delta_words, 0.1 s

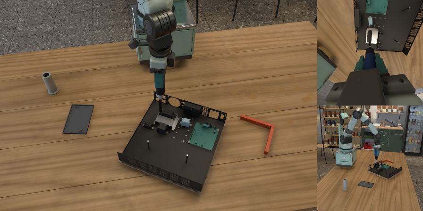R -10 664 673, -1 100 0, -15 0 -99, 32. Camera 892, -2 76 64, 100 2 0

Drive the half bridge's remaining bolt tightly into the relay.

R left 1 down 1 away 1 ccw 5 close 31
